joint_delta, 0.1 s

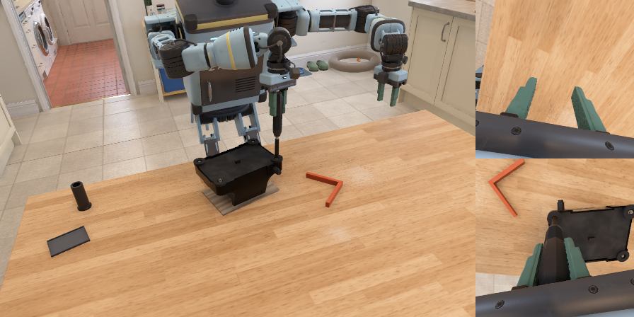R joints 113 3 -82 74 84 -101 46, 525 19 1054, 9 -8 -99, 39 -91 10, 29. L joints 94 82 -77 102 -93 87 -59, 418 499 952, 0 1 -100, 98 18 0, 51. Torso joints 457. Base. Camera 1506 -374 1550, -82 21 -53, 29 95 -7

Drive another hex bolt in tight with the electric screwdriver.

R497500500501501503502471 L500502500502499496500500 B500500500
